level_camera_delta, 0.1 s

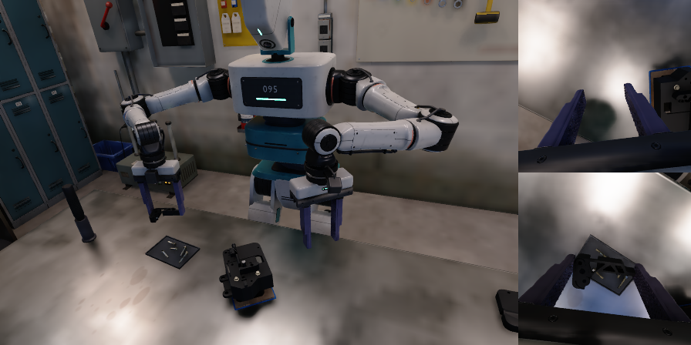R -346 577 842, -1 100 -3, 100 1 -10, 90. L 99 524 603, 0 100 -1, -96 0 -28, 60. Base. Camera 703, -4 48 87, 100 9 0

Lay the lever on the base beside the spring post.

R539494469500495499492 L500500500500500500500 B500500500
